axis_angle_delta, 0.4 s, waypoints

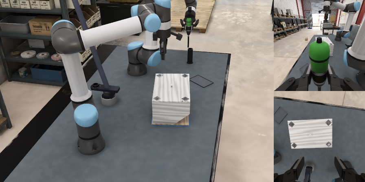R 379 -69 402, 0 2 -100, 13 -99 -2, 74. L 412 558 312, 8 -94 -34, -100 -8 0, 34. Camera 736 -1582 1143, -28 80 -53, 95 29 -6

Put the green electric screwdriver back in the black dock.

right position: 0.1 -10.0 -0.6; rotation: -0.07 -0.01 -1.00 13.3; gripper: 7.9
left position: 0.0 6.9 -1.3; rotation: -0.16 -0.03 0.99 9.5; gripper: 2.5
